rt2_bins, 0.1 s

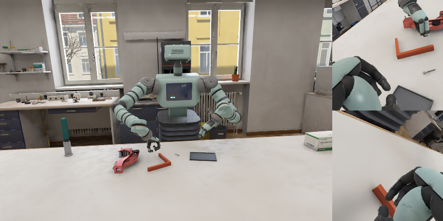R 489 -192 46, 0 -1 -100, -58 82 -1, 4, tips 15 27 90, 15 52 92, 5 36 62. L 472 83 116, -28 -30 -91, -74 68 0, 2, tips 14 -29 90, 15 -50 91, 6 -36 62. Base. Camera 1516 -166 515, -97 5 -22, 5 100 -3

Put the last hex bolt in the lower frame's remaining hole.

0 128 128 128 128 128 128 242 128 128 128 128 128 128 128 128 128 130 111 123 128 130 120 249 128 128 128 128 128 128 128 128 128 128 128 128
